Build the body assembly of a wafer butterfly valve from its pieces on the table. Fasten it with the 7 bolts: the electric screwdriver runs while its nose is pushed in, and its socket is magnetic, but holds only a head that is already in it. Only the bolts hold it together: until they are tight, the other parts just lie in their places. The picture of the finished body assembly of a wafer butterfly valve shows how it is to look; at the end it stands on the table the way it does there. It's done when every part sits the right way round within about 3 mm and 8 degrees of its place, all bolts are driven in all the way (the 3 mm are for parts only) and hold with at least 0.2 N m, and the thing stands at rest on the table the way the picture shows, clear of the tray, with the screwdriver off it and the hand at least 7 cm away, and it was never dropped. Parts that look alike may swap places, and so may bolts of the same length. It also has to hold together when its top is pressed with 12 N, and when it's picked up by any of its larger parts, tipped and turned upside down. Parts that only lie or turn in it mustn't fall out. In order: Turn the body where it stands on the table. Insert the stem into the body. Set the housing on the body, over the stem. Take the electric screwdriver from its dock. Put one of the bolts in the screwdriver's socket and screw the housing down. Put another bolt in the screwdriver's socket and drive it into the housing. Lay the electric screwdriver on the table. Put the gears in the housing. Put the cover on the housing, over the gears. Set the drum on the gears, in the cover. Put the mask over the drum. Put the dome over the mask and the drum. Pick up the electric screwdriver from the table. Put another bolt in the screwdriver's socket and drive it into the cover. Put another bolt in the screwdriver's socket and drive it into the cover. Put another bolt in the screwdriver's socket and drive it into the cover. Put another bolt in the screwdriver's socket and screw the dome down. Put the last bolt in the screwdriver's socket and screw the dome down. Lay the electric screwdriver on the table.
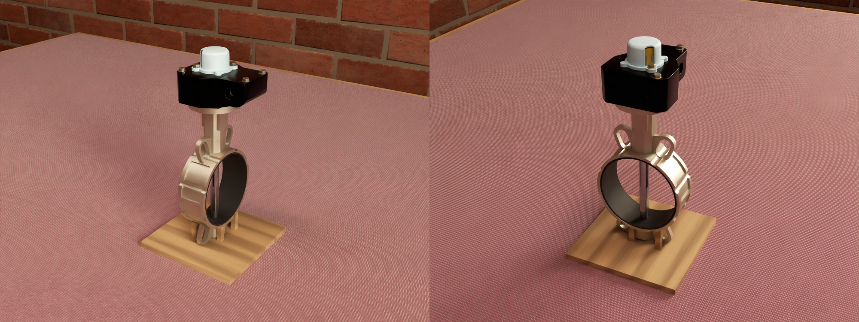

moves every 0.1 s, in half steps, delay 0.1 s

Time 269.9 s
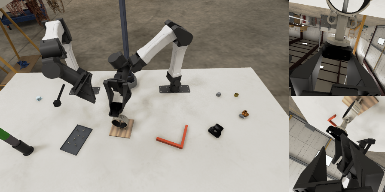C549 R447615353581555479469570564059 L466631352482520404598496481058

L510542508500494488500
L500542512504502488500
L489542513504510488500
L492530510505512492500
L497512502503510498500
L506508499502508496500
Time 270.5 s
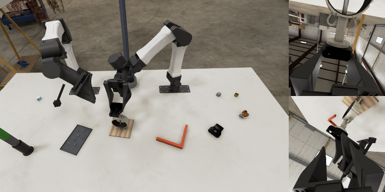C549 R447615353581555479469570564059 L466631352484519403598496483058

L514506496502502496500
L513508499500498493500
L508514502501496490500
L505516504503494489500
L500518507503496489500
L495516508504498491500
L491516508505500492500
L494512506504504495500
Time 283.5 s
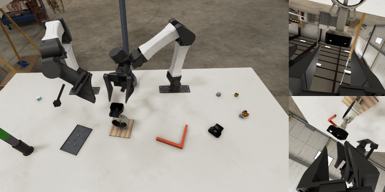C549 R446615352581555479469570565049 L467626357484518403599500483075

R451548426512544500500 L509438550504512491500
R453548433512542500500 L508444537506516487500
R457540440511538498500 L508456525508518481493
R460536445509536499500 L504472519510522478500
R456540445510538497500 L501478509512528474493
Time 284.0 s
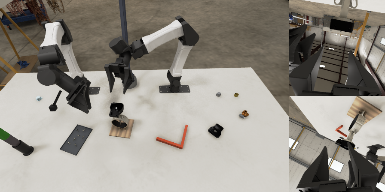C549 R440621343575557466483566574049 L467618364478521405597495476061

R445548440512546497500 L502476496514530473500
R439550441511548496500 L502476487517530474495
R441546444511546496500 L501482483515530475500
R447538450509542495500 L496492486516530476500
R453532456508538493500 L488506496515532475500
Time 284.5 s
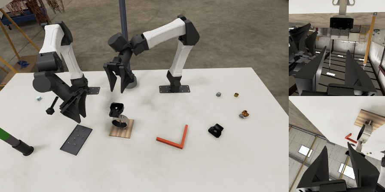C549 R432627335568558455501561579049 L467616362469531410592485464049

R449532458508540493500 L486508497517536474500
R440538454508544490500 L486504492519540473500
R428542454508552490500 L486500485520544472500
R421544454509556488500 L489500481522550471500
R416542457508558486500 L490502483523554472500
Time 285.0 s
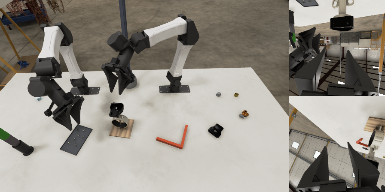C549 R423631329559557443520558579049 L466616359459542419582478447049

R415536460507560484500 L491504485521558473500
R414524465502560485500 L492504486521562476500
R415508471497560483500 L494500485521564480500
R415502479495560480500 L494494485520566486500
R415502483495560480500 L495486487519566493500
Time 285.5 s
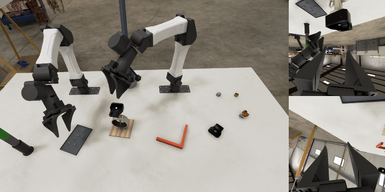C549 R410636324544555429547553571049 L466614354445555437563477426049

R415500486492560479500 L495480491519566500500
R415496490491558477500 L498476497519566508500
R415494495489558478500 L500468500518566515500
R416492499488558477500 L505462501518564519500
R415490502488558477500 L509450504518562526500
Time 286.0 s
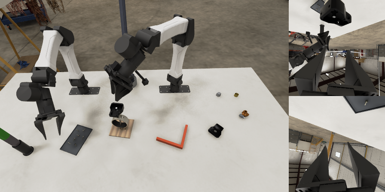C549 R397638323526552419571547552049 L467609348428558460538485409049

R417488505486558476500 L514440508517560532500
R419486509483556475500 L519432512514558536500
R421484512481556476500 L524424516512554539500
R422482514480554475500 L527418519510552543500
R422476514478554476500 L531414521506550545500
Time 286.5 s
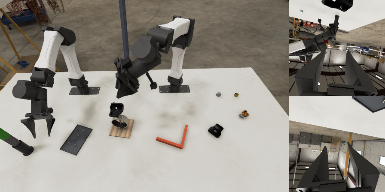C549 R384639325507546412588539527049 L472599345412545484515495401049

R421470517474554476500 L532416523505546544500
R422464518472552477500 L530420524504540542500
R424458522468552477500 L524432525503534536500
R426452524466550478500 L519444524501528530500
R427446525463550480500 L512456521502522522500
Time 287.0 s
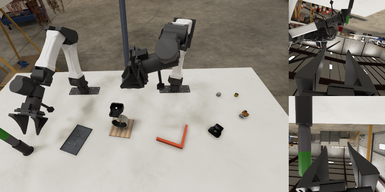C549 R371635328487537408596529498049 L479586346403525501498496400049

R428442527460548480500 L508468514501518518500
R430438528459544482500 L507478508
R433436528458542483500
R440436529460538487500 L504490502501506506500
R450438525461532489500 L500492504500504504500
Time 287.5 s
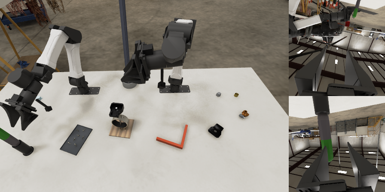C549 R360627332467522408594516470049 L480581348402518509490496401049

R457440514465526493500 L500492504498502504500
R462438495470518497500
R469450483
R473464479
R477474477490506499500
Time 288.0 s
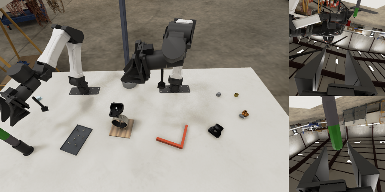C549 R355620333458510410591508459049 L480581348402517509490495401049

R480476482
R487482489493504500500
R495488496496502500500
R499490498498500501500
R499492498
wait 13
R496490498
R490478487491504501500
R482466478487506501500
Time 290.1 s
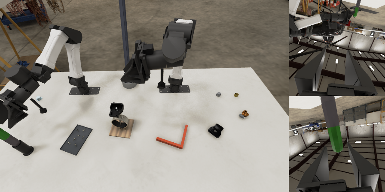C549 R354620331458510410591508459049 L480581348402517509490495401049

R479468468
R476472463
R470474462489506502500
R467476464
R468478466
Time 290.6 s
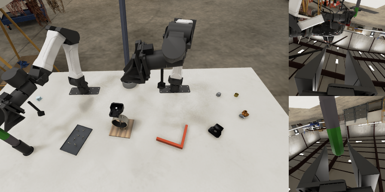C549 R352621327457510410590507458049 L480581348402517509490495401049

R472478468
R476480472491504501500
R481480476
R484478481
R486478485
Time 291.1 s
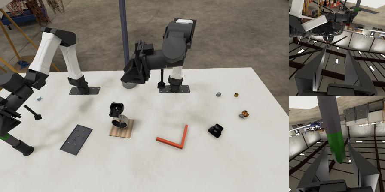C549 R349622323457510411590507457049 L480581348402517509490495401049

R494482490494500501500
R500488496498498501500
R502490496
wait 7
R501490497498500501460
R501490497498500501460
R501492497498500501460
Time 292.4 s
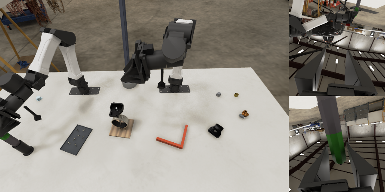C549 R350622323457510410590507457045 L480581348402517509490495401049

R499492498498500501490
R498492497498500501490
R498492497498500501490
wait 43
R499476498495500503500
R498446497490500506500
R496414498482500509500 L502496503498500501500
R497382499477500512500 L501496502
R498358501473500514500
R499344503
R501332506
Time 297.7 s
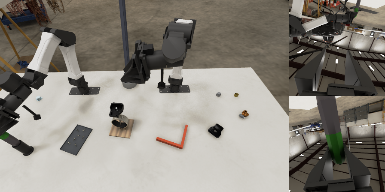C549 R349620322457511410590507458030 L480581348402517509490495401049

R502324508471500515500
R503324510
R505326513
R508338509479498512500
R514358496486494511500
